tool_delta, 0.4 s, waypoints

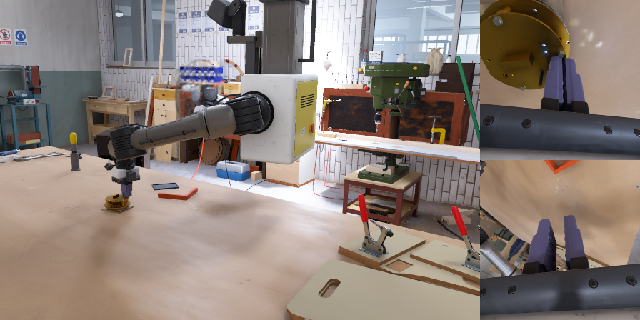R -177 292 1918, -17 80 -57, 62 54 57, 14. L -442 499 1593, 0 100 0, 70 0 71, 1. Base. Camera 557, 0 22 98, 100 -1 0

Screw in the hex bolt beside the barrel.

R500499500 L501499500500500501507 B500500500
